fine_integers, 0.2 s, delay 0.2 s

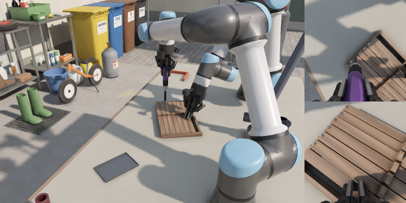R 322 -19 813, 22 38 -90, 87 -50 1, 9. L 489 -141 961, 2 2 -100, -94 34 -1, 27. Camera 72 1046 1454, 34 -82 -47, -93 -38 -2
32245,-1884,81295,-24744,-14403,-5774,894,48867,-14121,96126,-17906,25504,100,2715

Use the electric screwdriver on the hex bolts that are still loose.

32240,-1877,80502,-24800,-14427,-5725,946,48858,-14212,95515,-17989,25640,19,1719
